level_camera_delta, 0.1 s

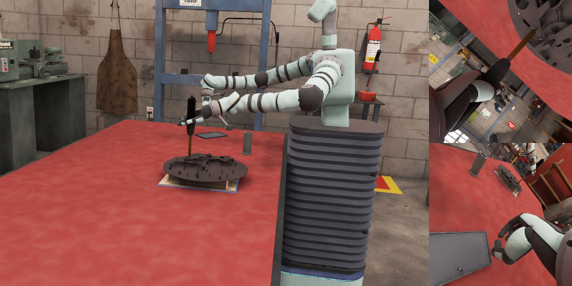R -21 408 2085, 0 100 0, -17 0 -99, 1, tips 15 29 90, 16 49 92, 6 36 62. L -96 300 1447, -63 17 -76, 72 -24 -65, 0, tips 20 -59 96, 16 -61 105, 4 -32 103. Base. Camera 501, 1 25 97, 100 -5 0

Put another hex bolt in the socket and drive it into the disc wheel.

R500500500500500500501t500500500i500500500m500501500 L500502499499500500500t502487490i501513497m500502499 B500500500
